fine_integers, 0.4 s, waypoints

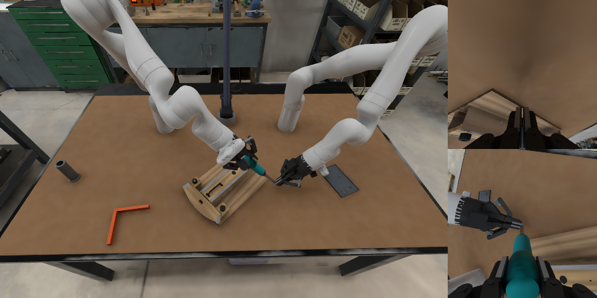R 466 60 223, -7 60 -80, 39 -72 -57, 34. L 451 206 71, 5 -55 -83, 100 9 0, 2. Camera 879 -33 772, -65 1 -76, 2 100 0
46605,6035,22277,-24392,-5280,-846,3379,45115,20637,7074,17928,19602,-5440,163

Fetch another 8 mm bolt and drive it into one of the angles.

46607,6185,22303,-24843,1625,1561,0,45068,20598,7340,18325,20053,-4789,0
